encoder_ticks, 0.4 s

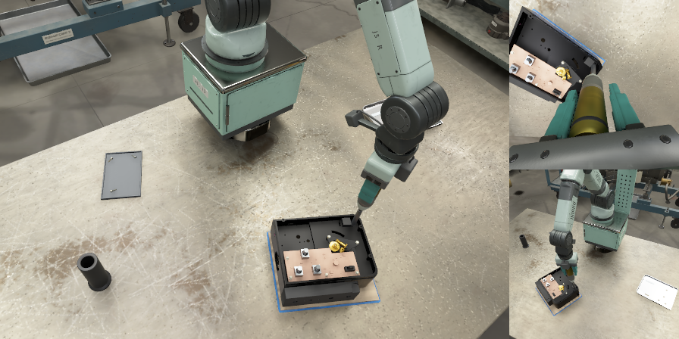R joints 6 34 9 105 -1 42 -16, 473 -11 222, -1 7 -100, -31 95 7, 42. Camera 662 -489 829, -46 40 -80, 57 82 8
2119,2435,2147,3243,2037,2525,1863,42

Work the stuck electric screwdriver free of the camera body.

2119,2435,2147,3243,2037,2525,1863,2
